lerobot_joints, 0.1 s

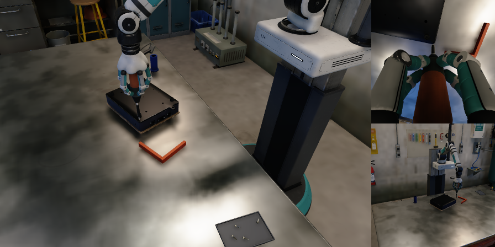R joints 9 48 83 0 50 -74, 669 -98 217, -2 -1 -100, 42 91 -1, 31, tips 0 -22 146, 21 -6 146, 13 19 146, -14 20 145, -23 -6 146. Torso joints 791. Base. Camera 874 729 773, -34 -68 -65, -90 43 2
{"j1.pos": 9.0, "j2.pos": 47.9, "j3.pos": 83.1, "j4.pos": -0.4, "j5.pos": 49.8, "j6.pos": -73.8, "grip.pos": 19, "thumb_x.pos": 0.0, "thumb_y.pos": -21.9, "thumb_z.pos": 145.8, "index_x.pos": 20.9, "index_y.pos": -6.0, "index_z.pos": 145.8, "middle_x.pos": 13.1, "middle_y.pos": 19.4, "middle_z.pos": 145.7, "ring_x.pos": -13.9, "ring_y.pos": 20.2, "ring_z.pos": 145.0, "little_x.pos": -22.5, "little_y.pos": -6.3, "little_z.pos": 145.8, "t1.pos": 791.0, "forward.pos": 0.0, "left.pos": 0.0, "turn_left.pos": 0.0}

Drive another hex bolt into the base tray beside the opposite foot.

{"j1.pos": 8.9, "j2.pos": 48.4, "j3.pos": 83.0, "j4.pos": -0.7, "j5.pos": 49.5, "j6.pos": -73.6, "grip.pos": 10, "thumb_x.pos": -3.0, "thumb_y.pos": -4.8, "thumb_z.pos": 136.1, "index_x.pos": -0.3, "index_y.pos": 3.3, "index_z.pos": 132.6, "middle_x.pos": -7.9, "middle_y.pos": -4.6, "middle_z.pos": 125.7, "ring_x.pos": 5.0, "ring_y.pos": -6.7, "ring_z.pos": 123.0, "little_x.pos": 6.4, "little_y.pos": 7.8, "little_z.pos": 124.8, "t1.pos": 791.2, "forward.pos": 0.0, "left.pos": 0.1, "turn_left.pos": 0.0}
